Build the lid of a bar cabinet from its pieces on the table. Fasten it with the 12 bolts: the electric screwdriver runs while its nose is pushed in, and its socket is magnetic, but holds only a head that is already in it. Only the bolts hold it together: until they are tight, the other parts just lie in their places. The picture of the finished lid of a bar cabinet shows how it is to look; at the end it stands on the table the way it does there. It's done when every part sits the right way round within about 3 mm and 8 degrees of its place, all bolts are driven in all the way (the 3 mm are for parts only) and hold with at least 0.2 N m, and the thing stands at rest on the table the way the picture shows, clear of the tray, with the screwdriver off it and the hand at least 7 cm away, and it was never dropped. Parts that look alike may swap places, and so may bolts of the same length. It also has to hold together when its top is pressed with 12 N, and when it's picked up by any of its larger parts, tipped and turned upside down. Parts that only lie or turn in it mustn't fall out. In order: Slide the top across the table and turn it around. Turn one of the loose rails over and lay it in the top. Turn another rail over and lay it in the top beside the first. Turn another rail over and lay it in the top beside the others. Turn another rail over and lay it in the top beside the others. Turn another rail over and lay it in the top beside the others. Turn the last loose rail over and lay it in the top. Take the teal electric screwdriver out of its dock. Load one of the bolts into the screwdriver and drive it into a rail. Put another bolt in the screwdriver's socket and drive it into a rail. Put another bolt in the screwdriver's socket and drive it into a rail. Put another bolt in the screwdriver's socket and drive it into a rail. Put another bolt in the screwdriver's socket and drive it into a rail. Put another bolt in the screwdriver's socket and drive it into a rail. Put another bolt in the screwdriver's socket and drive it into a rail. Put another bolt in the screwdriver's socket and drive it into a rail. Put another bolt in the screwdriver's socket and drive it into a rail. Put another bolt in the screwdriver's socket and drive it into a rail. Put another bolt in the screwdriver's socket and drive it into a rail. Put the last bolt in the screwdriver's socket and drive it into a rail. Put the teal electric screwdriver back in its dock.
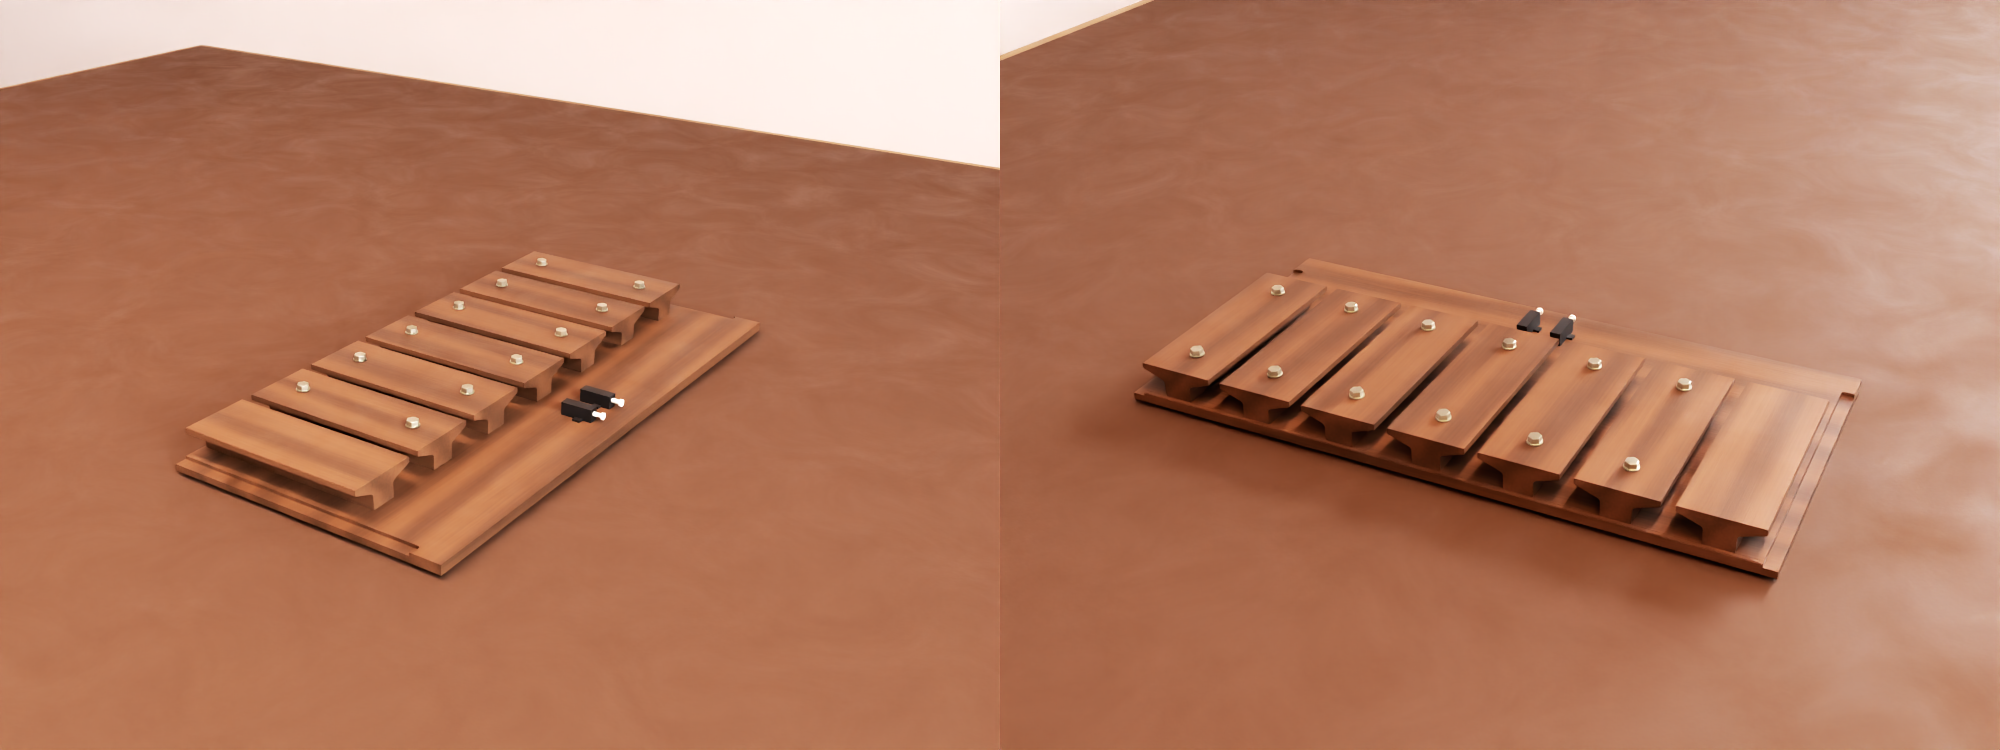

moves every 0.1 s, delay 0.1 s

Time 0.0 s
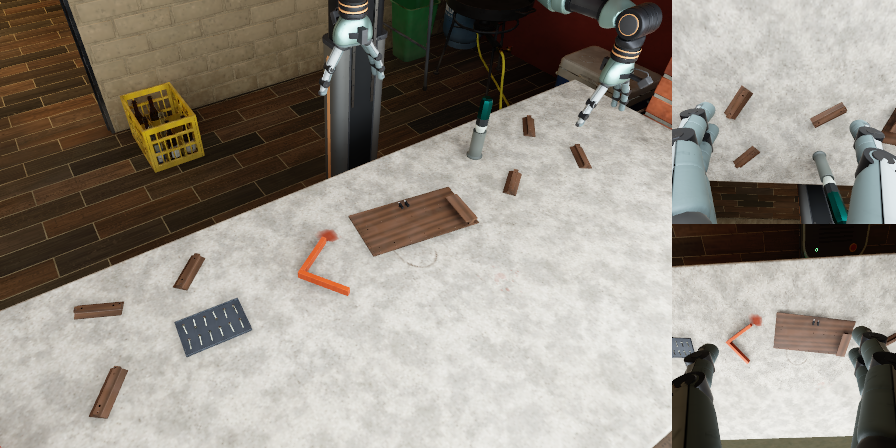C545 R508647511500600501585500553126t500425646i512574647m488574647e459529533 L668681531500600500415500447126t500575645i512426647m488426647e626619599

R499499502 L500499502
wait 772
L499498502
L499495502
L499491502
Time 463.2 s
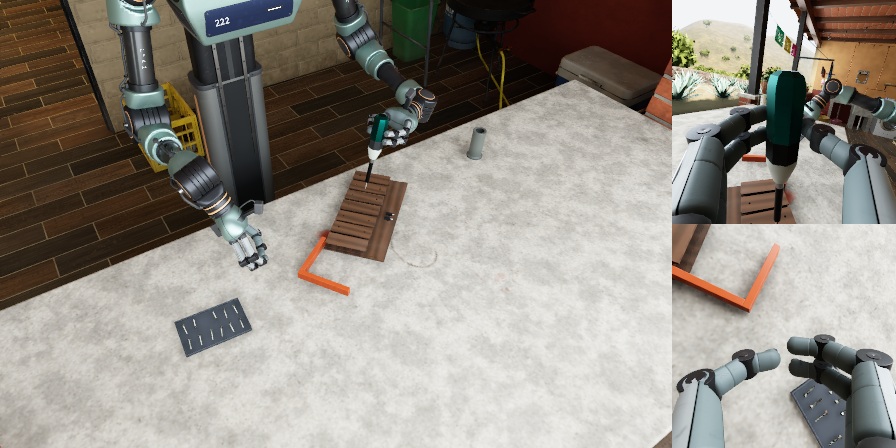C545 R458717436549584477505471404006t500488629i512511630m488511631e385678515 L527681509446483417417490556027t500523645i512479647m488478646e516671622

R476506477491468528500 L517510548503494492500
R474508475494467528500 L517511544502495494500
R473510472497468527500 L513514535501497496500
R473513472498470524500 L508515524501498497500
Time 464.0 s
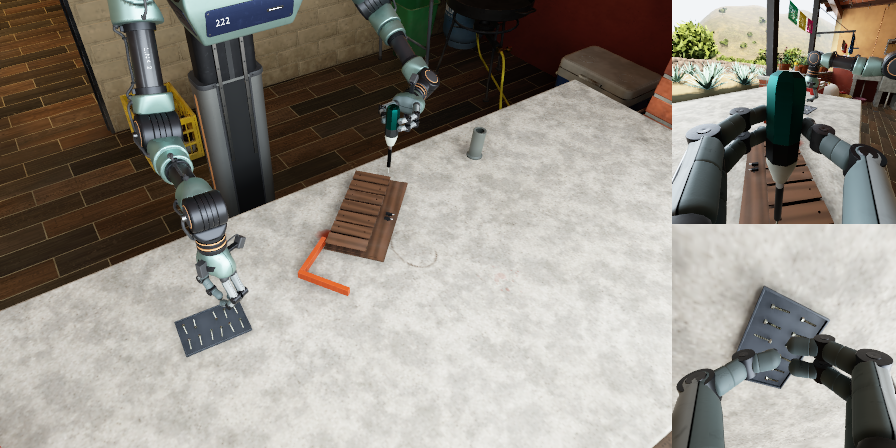C545 R437728416501599484585491449006t500488629i512511630m488511631e398671495 L537692535454496411411499546027t500523645i512479647m488479646e525654644

R499504501
hold
hold
Li500523491
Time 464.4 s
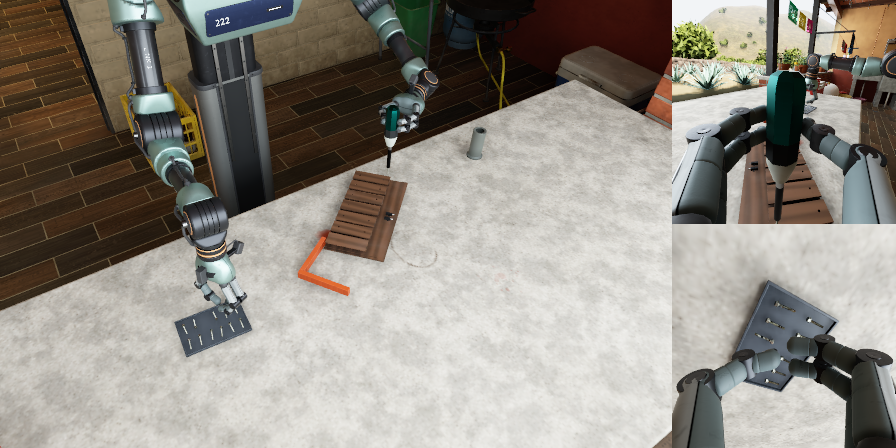C545 R437730416500599484586492449006t500488629i512511630m488511631e398671495 L537692535454495411411499546027t500523645i512479647m488479646e525654644

hold
hold
hold
hold
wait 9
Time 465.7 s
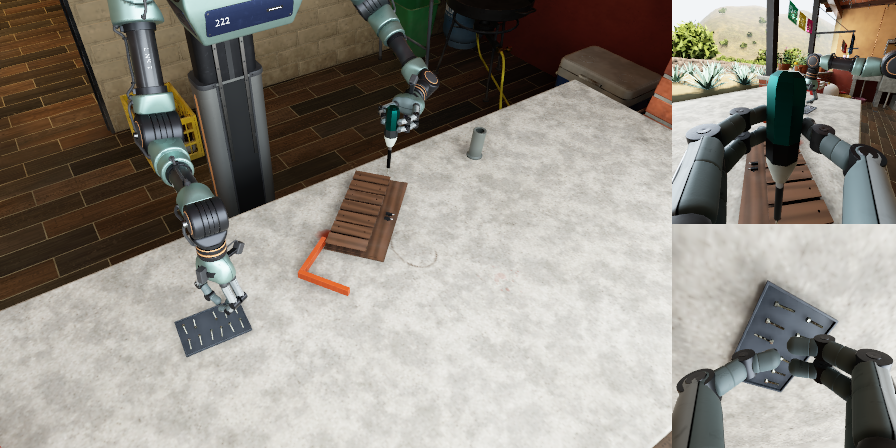C545 R437730416500599484586491449006t500488629i512511630m488511631e398671495 L537692535454495411411499546027t500523645i512479647m488479646e525654644

hold
hold
hold
hold
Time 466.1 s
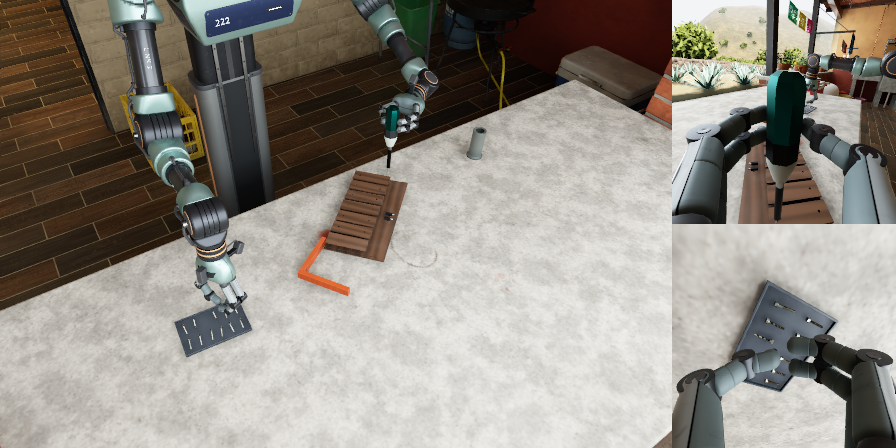C545 R437730416500599484586491449006t500488629i512511630m488511631e398671495 L537692535454495411411499546027t500523645i512479647m488479646e525654644

hold
hold
hold
hold
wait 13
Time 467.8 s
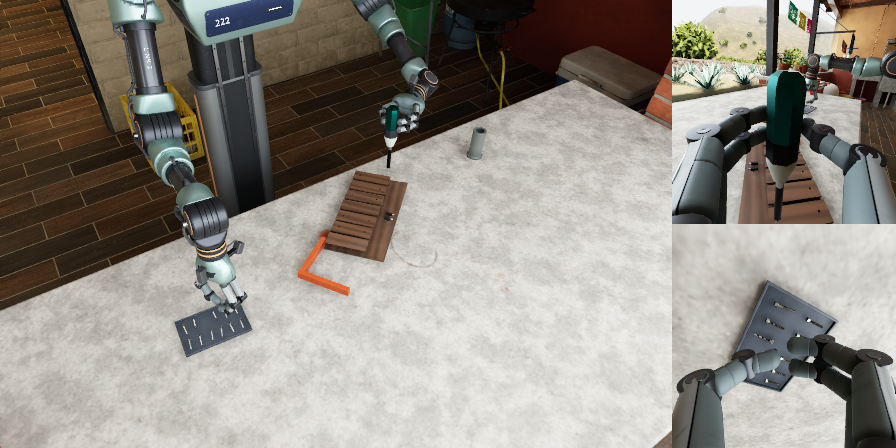C545 R437730416500599484586491449006t500488629i512511630m488511631e398671495 L537692535454495411411499546027t500523645i512479647m488479646e525654644

hold
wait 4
L498499500
L498499499
L497499498
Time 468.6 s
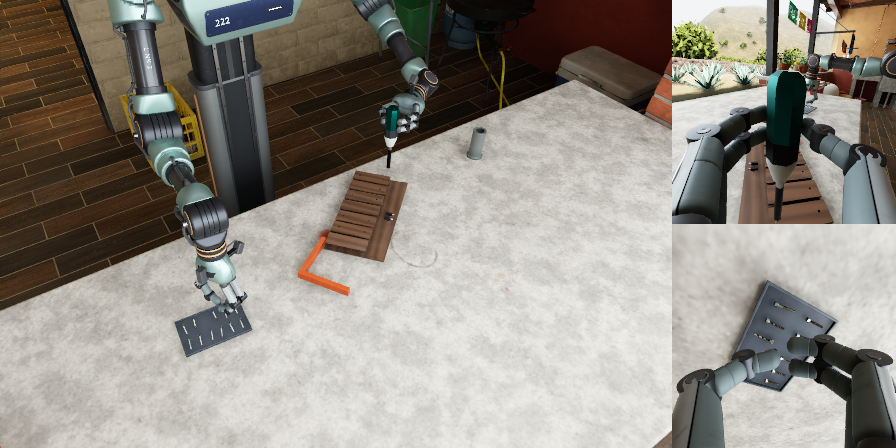C545 R437730416500599484586491449006t500488629i512511630m488511631e398671495 L537692535454495411411499546027t500523645i512479647m488479646e525654644

L496500497
L495500497
L495500496
L494500496
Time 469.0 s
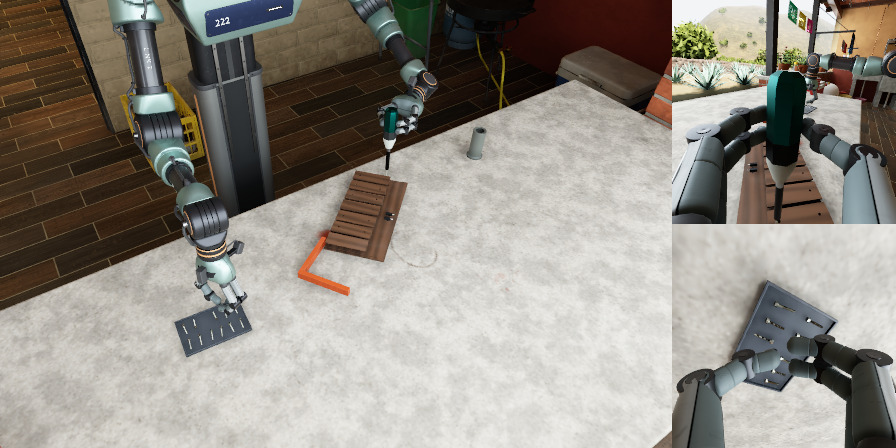C545 R437730416500599484586491449006t500488629i512511630m488511631e398671495 L536693534454495411411499546027t500523645i512479647m488479646e524656643

L494500496
L496500497
L497500498
L498502500
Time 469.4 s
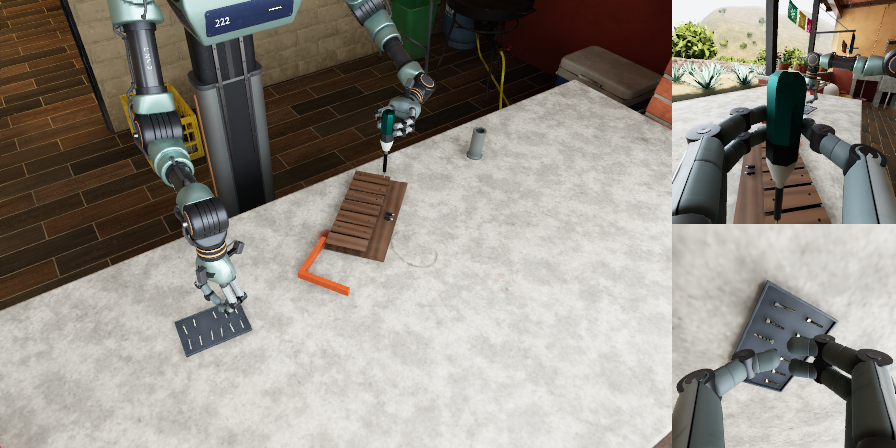C545 R437730416500599484586491449006t500488629i512511630m488511631e398671495 L534693532454495411411499546027t500523645i512479647m488479646e522658642

L498503501
L499503501
L500502500
L499503500
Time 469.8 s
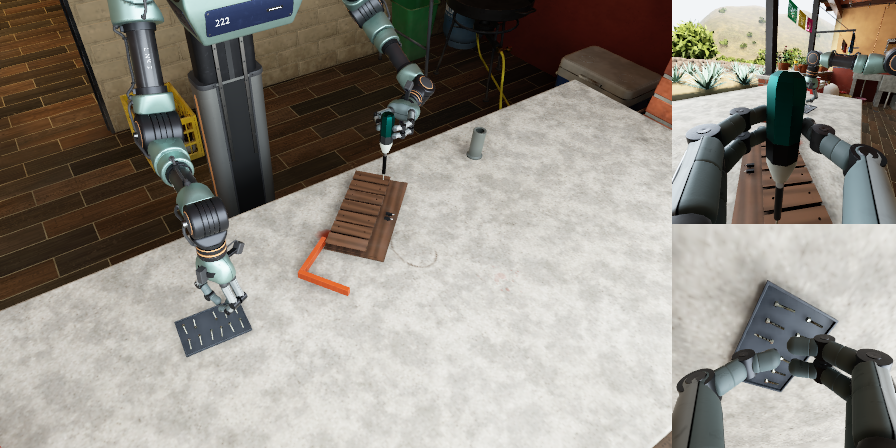C545 R437730416500599484586491449006t500488629i512511630m488511631e398671495 L534695532454495411411499546027t500523645i512479647m488479646e521659641

L499504500
L499505501
L499504501
L499504501
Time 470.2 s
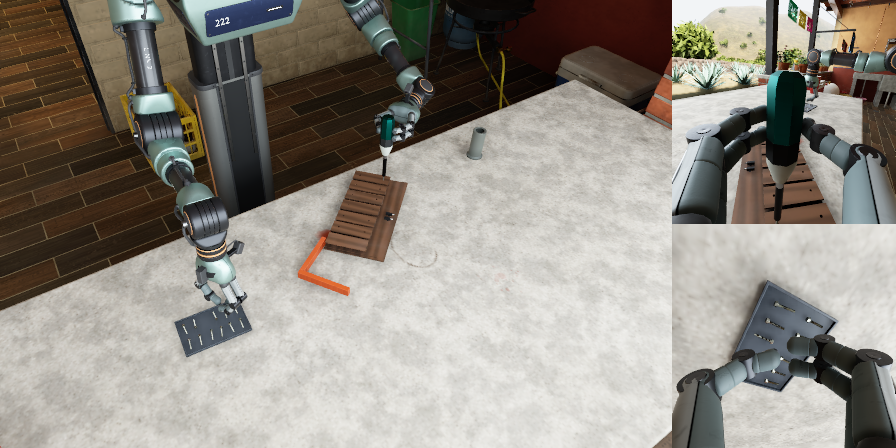C545 R437730416500599484586491449006t500488629i512511630m488511631e398671495 L534697532454495411411499546027t500523645i512479647m488479646e520661640

L499504500
hold
hold
L499498501
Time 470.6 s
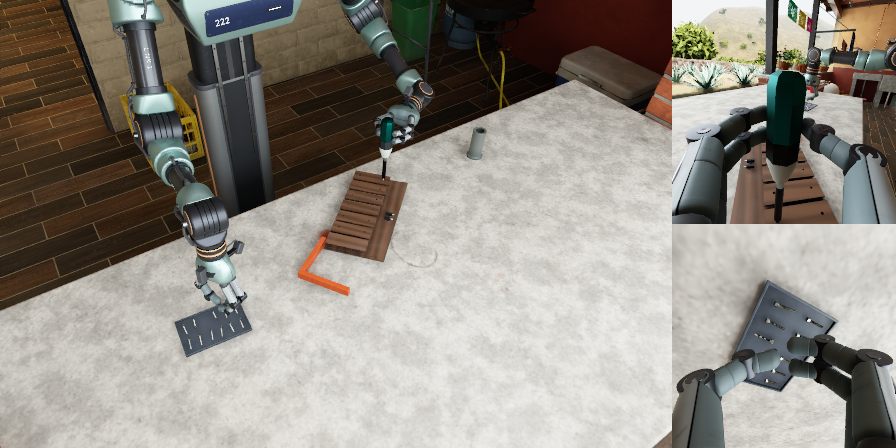C545 R437730416500599484586491449006t500488629i512511630m488511631e398671495 L534699532454495411411499546027t500523645i512479647m488479646e519662639

hold
hold
hold
hold
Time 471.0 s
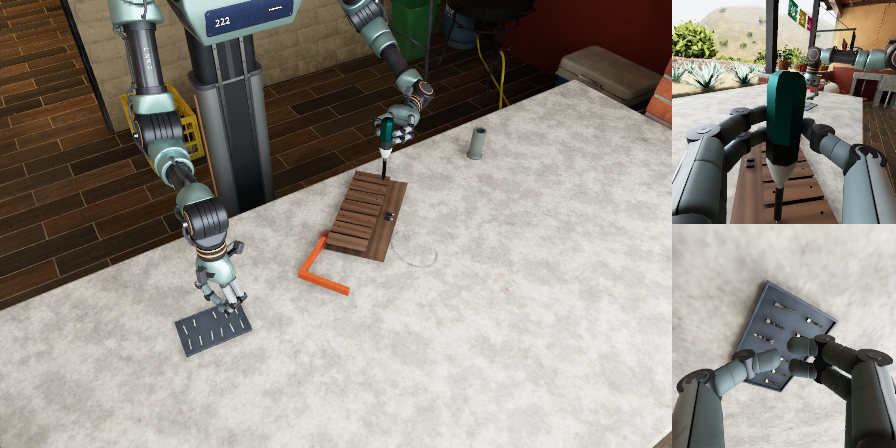C545 R437730416500599484586491449006t500488629i512511630m488511631e398671495 L534698532454495411411499546027t500523645i512479647m488479646e519661639

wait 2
L500500501
L500502501
L499504501
L499504501
hold
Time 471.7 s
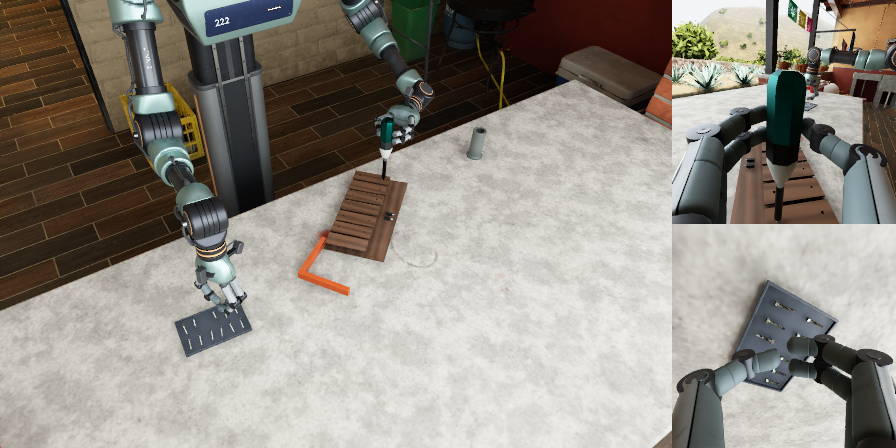C545 R437730416500599484586491449006t500488629i512511630m488511631e398671495 L534699532454495411411499546027t500523645i512479647m488479646e519662638

L500503500
hold
L500503501
L500503502
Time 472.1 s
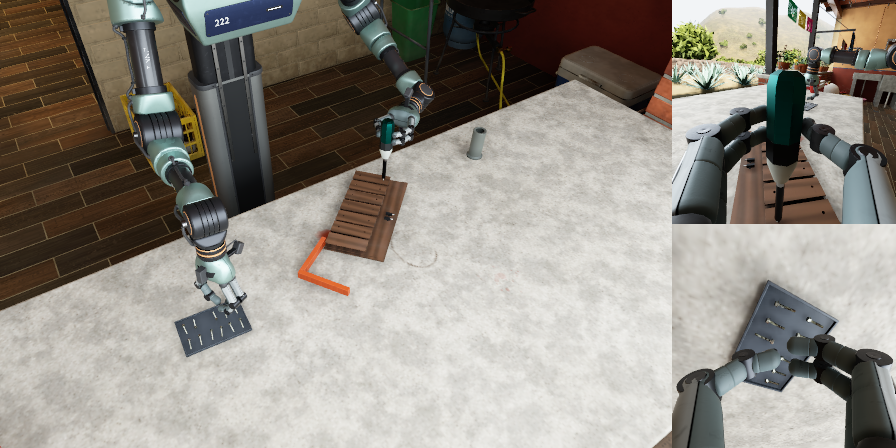C545 R437730416500599484586491449006t500488629i512511630m488511631e398671495 L534699532454495411411499546027t500523645i512479647m488479646e519662638

L500503503
Lm500520493
L499504502
hold
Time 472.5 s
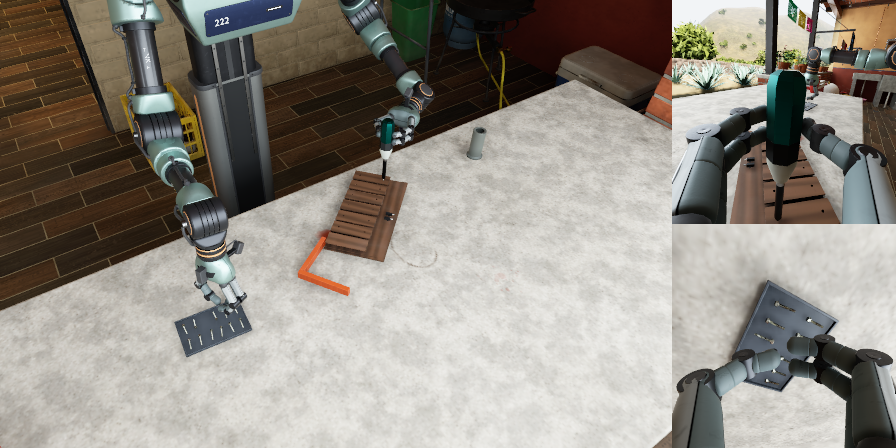C545 R437730416500599484586491449006t500488629i512511630m488511631e398671495 L534700532454495411411499546027t500523645i512479647m488479646e519662638

hold
L499503501
hold
L499503501
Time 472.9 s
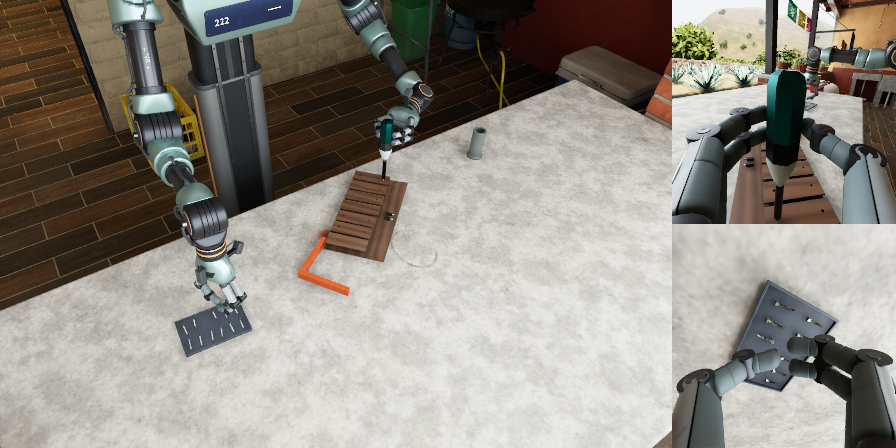C545 R437730416501599484586491449006t500488629i512511630m488511631e398671495 L534700532454495411411499546027t500523645i512479647m488479646e519663638

L499503501
L500503500
hold
L501504501
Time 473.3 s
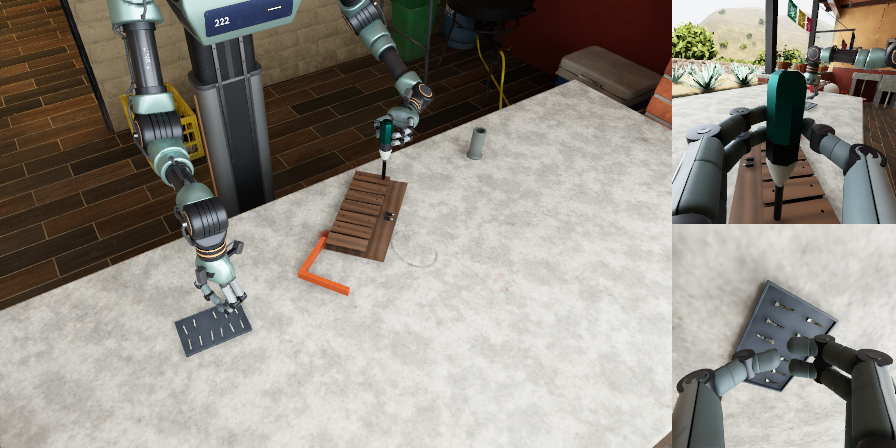C545 R437730416501599484586491449006t500488629i512511630m488511631e398671495 L534700532454495411411499546027t500523645i512479647m488479646e519663637

hold
hold
L500503502
Li500523490
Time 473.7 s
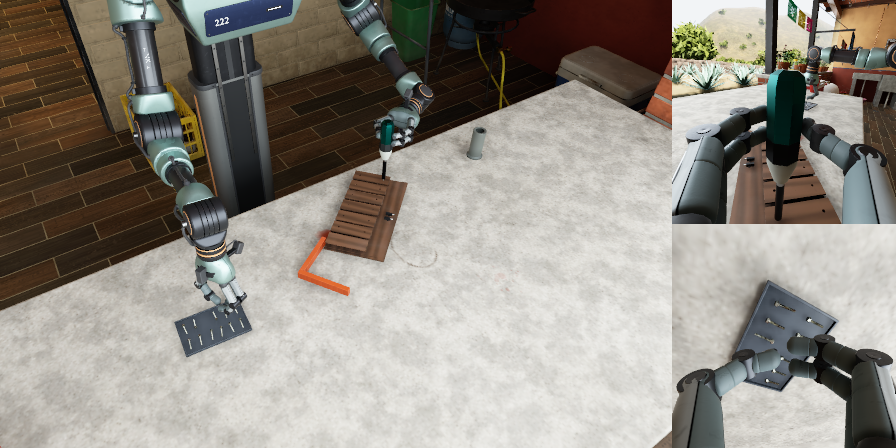C545 R437730416501599484586491449006t500488629i512511630m488511631e398671495 L534700532454495411411499546027t500523645i512479647m488479646e519663637

L499503502
L499503502502500499500
Li500523491
hold
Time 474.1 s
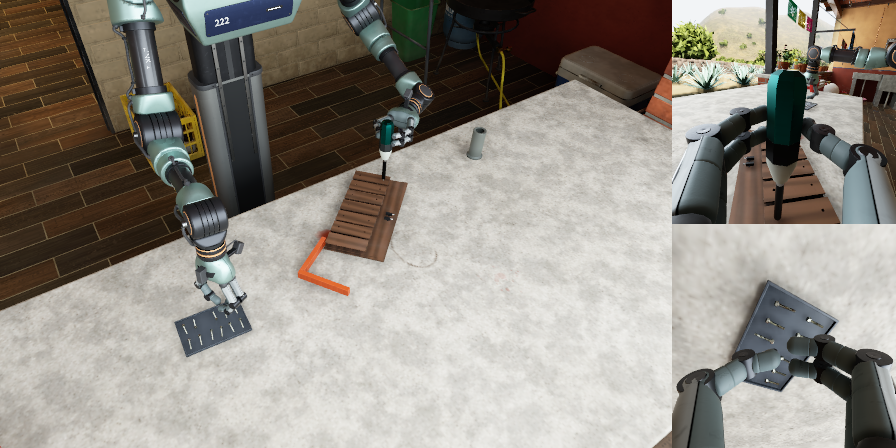C545 R437730416500599484586491449006t500488629i512511630m488511631e398671495 L534700532454495411411499546027t500523645i512479646m488479646e519663638

L500504501
hold
L500503501502499499500
L500503502
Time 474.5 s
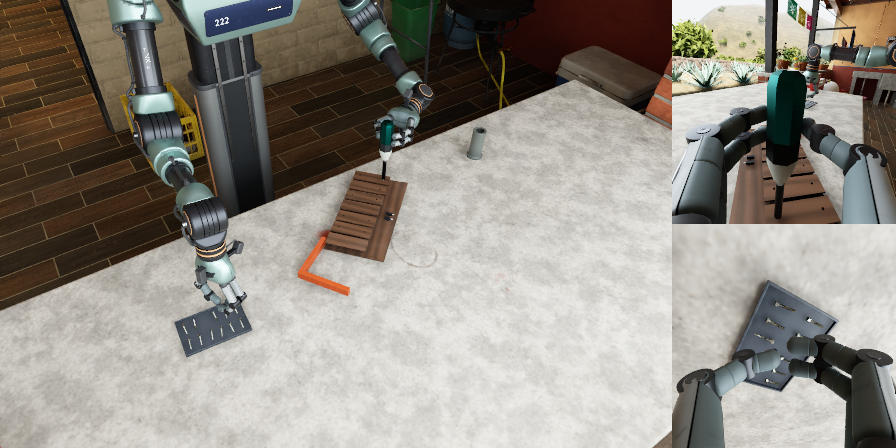C545 R437730416500599484586491449006t500488629i512511630m488511631e398671495 L534701532454496411411499546027t500523645i512479646m488479646e519663638

hold
L500504502
hold
L500504501502500499500
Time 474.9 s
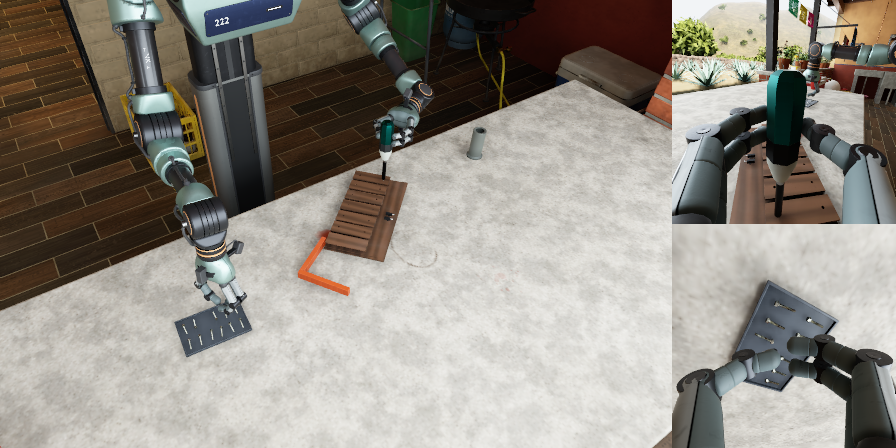C545 R437730416500599484586491449006t500488629i512511630m488511631e398671495 L534701532455497411411499546027t500523645i512479646m488479646e519662638

hold
hold
L499503502502500499500
hold
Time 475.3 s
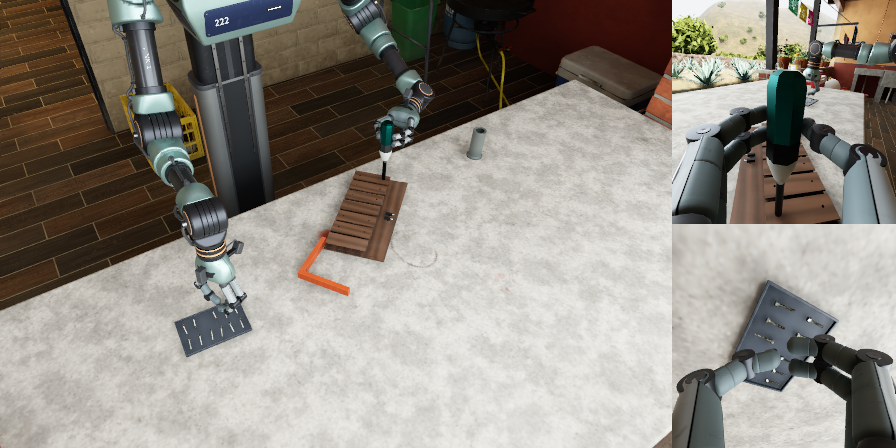C545 R437730416501599484586491449006t500488629i512511630m488511631e398671495 L534701532454498411411499546027t500523645i512479646m488479646e519662639

L500504502
hold
hold
hold
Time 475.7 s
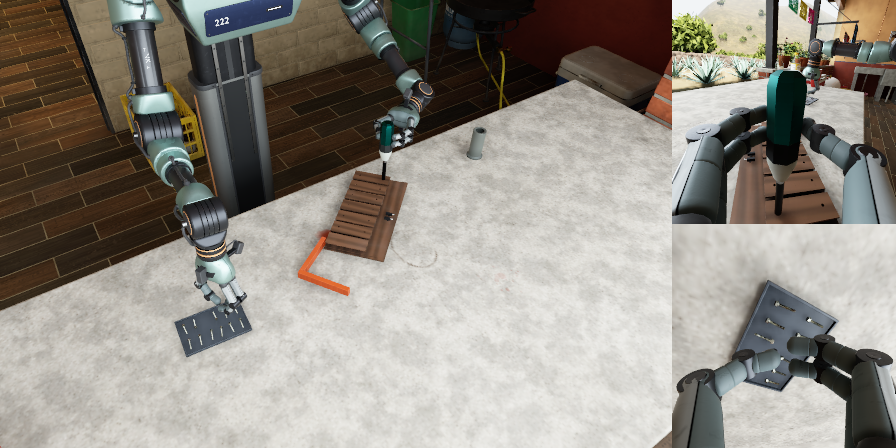C545 R437730416501599484586491449006t500488629i512511630m488511631e398671495 L534701532454499411411499546027t500523645i512479646m488479646e519662639

hold
L500504502
hold
hold
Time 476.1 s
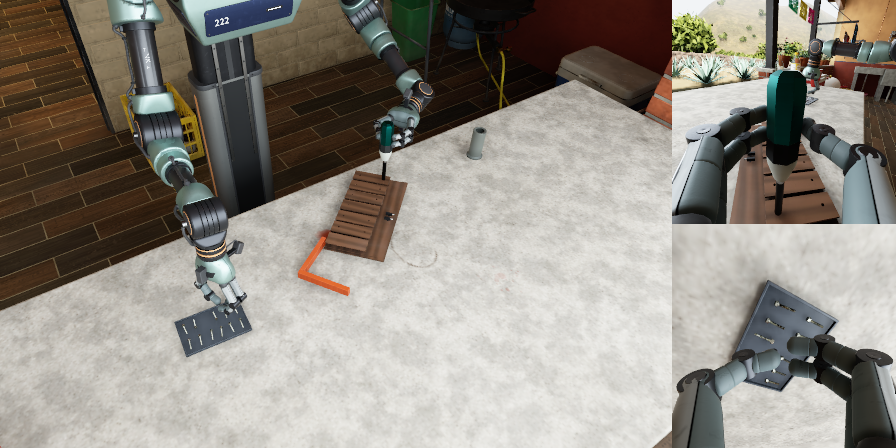C545 R437730416501599484586491449006t500488629i512511630m488511631e398671495 L534701532454499411411499546027t500523645i512479646m488479646e519662638

hold
hold
L499504502
Lt500471487i500520493m500517495
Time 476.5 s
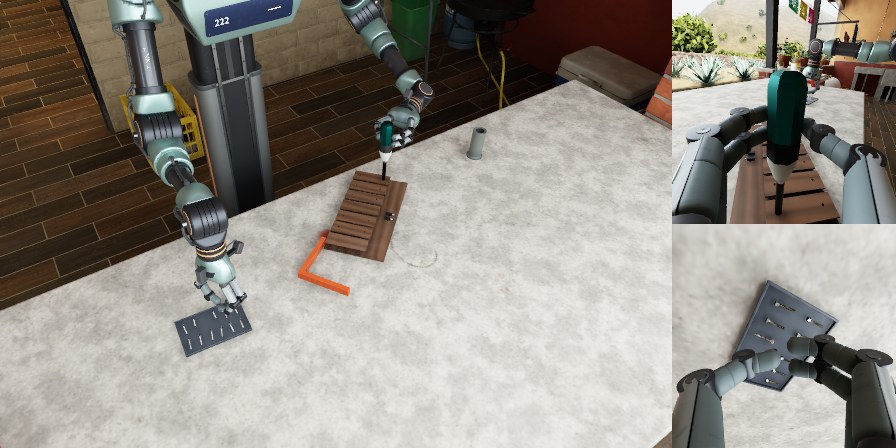C545 R437730416500599484586491449006t500488629i512511630m488511631e398671495 L534701532455499411411499545027t500524645i512481645m488480645e519662638

Lm500517494
Li500521492m500519493
hold
hold
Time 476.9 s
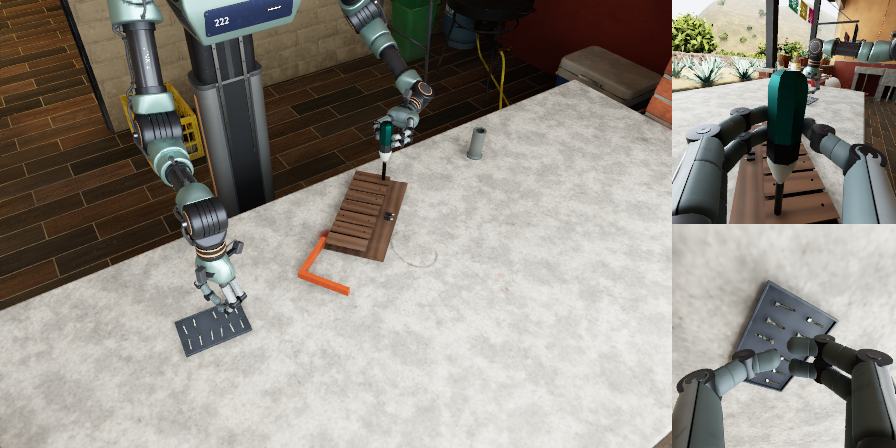C545 R437730416501599484586491449006t500488629i512511630m488511631e398671495 L534701532454499411411499546027t500524645i512480646m488479646e519662638

hold
L500504502
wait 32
Li500521492
hold
hold
hold
Lt500471487
hold
hold
hold
hold
hold
hold
hold
hold
hold
hold
hold
hold
hold
hold
hold
hold
hold
hold
hold
hold
hold
hold
hold
Lt500471486
hold
hold
hold
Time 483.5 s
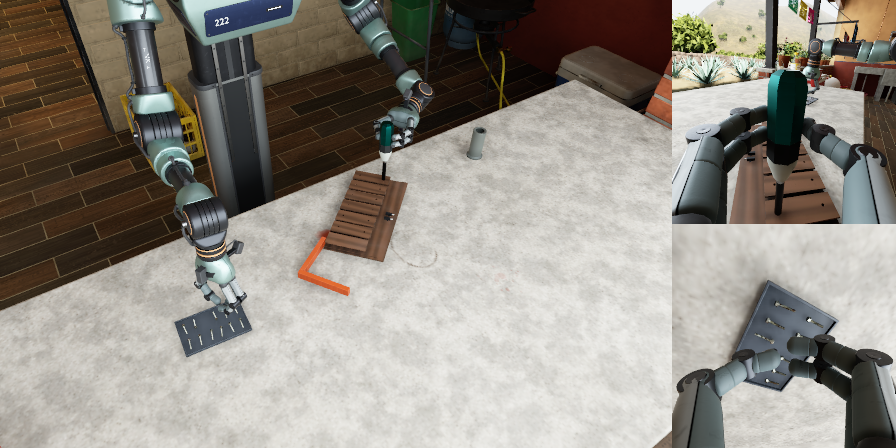C545 R437730416501599484586491449006t500488629i512511630m488511631e398671495 L534701532454499411411499546027t500523645i512480646m488479646e519662638

R500500500 L500503502
R500502501 L500500502t500472487
R500506501500499500500 L500497501502500500500
R500513501500498500500 L500496498504500500500
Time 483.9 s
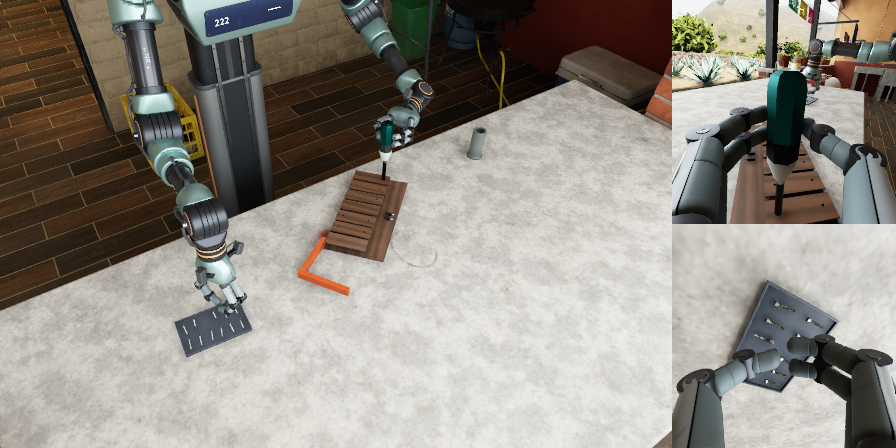C545 R437731416501599484586491449006t500488629i512511630m488511631e398671495 L534701532454499411411499546027t500523645i512479646m488479646e519662639

R500518500500497499500 L500497493507500500500
R500519500 L500498486512500500500
R499517500 L500498481516500501500
R499512501 L500499479518500501500
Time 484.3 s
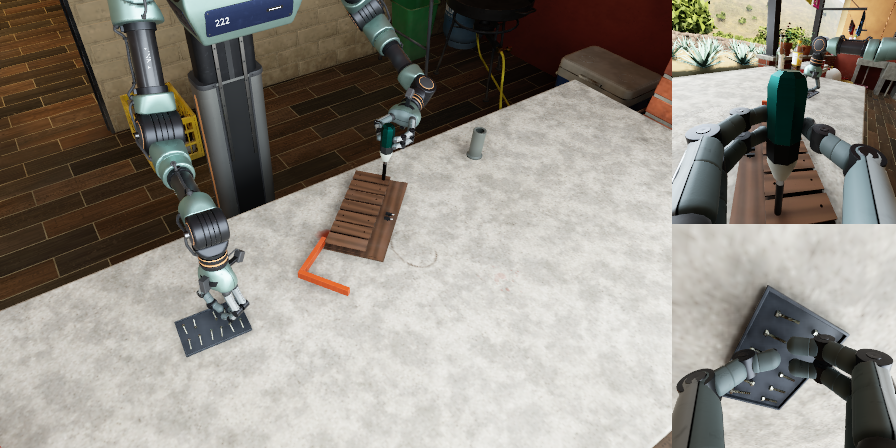C545 R437739416502599484587491452006t500488629i512511630m488511631e399671495 L534700526454513412411491545027t500523645i512479646m488479646e522660639

R498507502 L501500477519500501500i500521493
R499503501 L501501478518500501500
L500501480516500501500
L499499488510500500500
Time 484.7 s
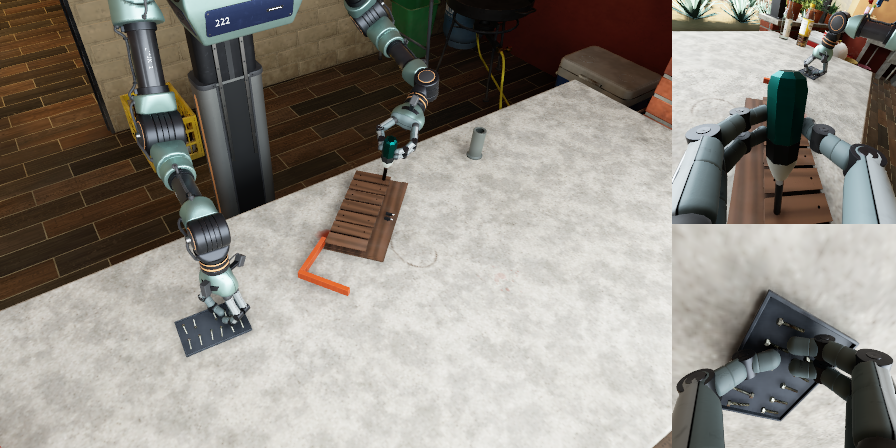C545 R437741416502599484587491452006t500488629i512511630m488511631e399671495 L535702518454534418411479541027t500523645i512479647m488478646e524663633

L499496494505500500500i500522492
L499493500
L499490501m500521492
L499487502
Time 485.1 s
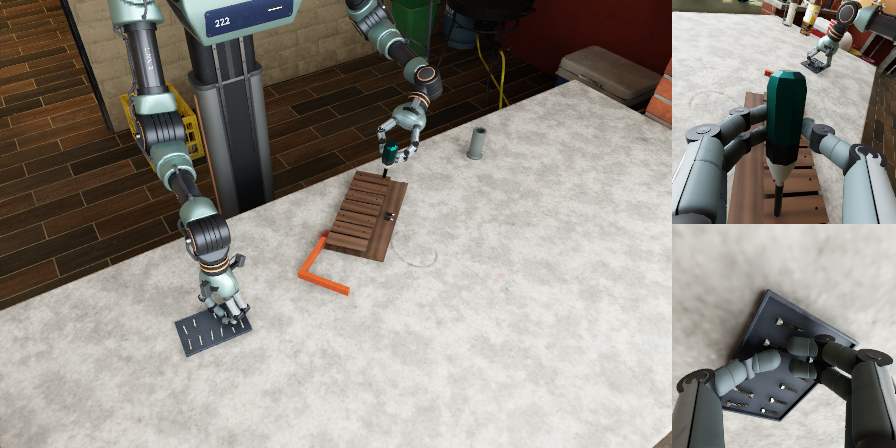C545 R437741416502599484587491452006t500488629i512511630m488511631e399671495 L535700516454538420411477540027t500523645i512479647m488478646e525663632

L499487501
L499492501
hold
hold
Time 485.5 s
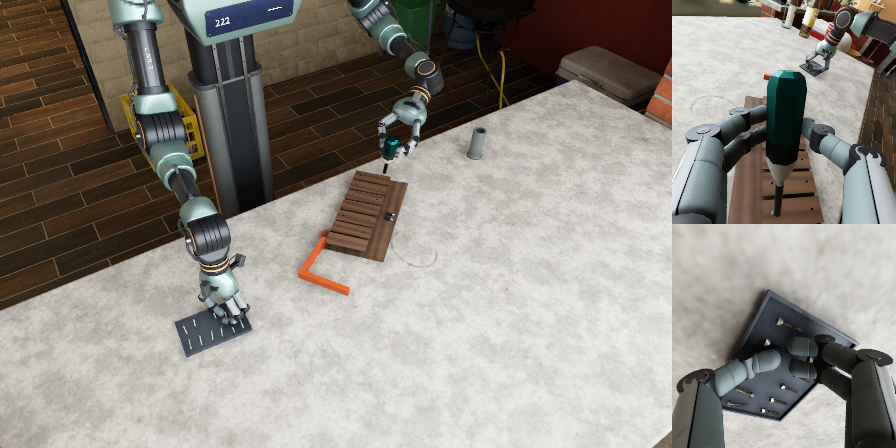C545 R437741416502599484587491452006t500488629i512511630m488511631e399671495 L535697516454538420411477540027t500523645i512479647m488478646e527661633

hold
hold
L499498501
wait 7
R498500501
R497500501
R497501501
hold
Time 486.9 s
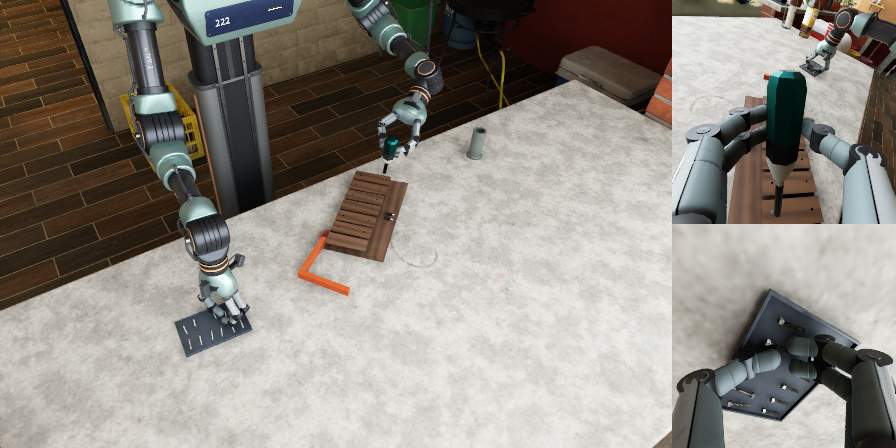C545 R437741416502599484587491452006t500488629i512511630m488511631e399671495 L535697516454538420411477540027t500523645i512479647m488478646e527661633

hold
R499501501t500499501
Ri500501501
Rt500504501i500496501m500495500
hold
Ri500495501m500495500
Ri500498500m500498499
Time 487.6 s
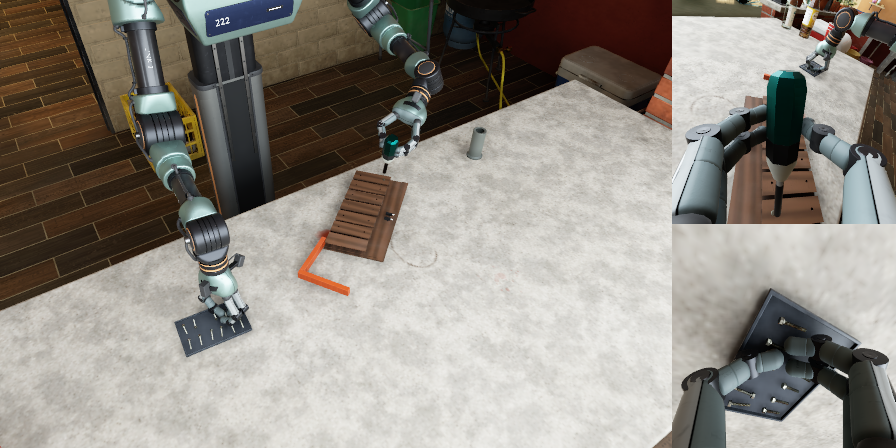C545 R437741416502599484587491452000t500492629i512507630m488507631e399671495 L535697516454538420411477540027t500523645i512479647m488478646e527661633

Rt500501499m500498499
Rt500503498i500498499m500497498
Rt500504497i500497498m500496498
Ri500497499
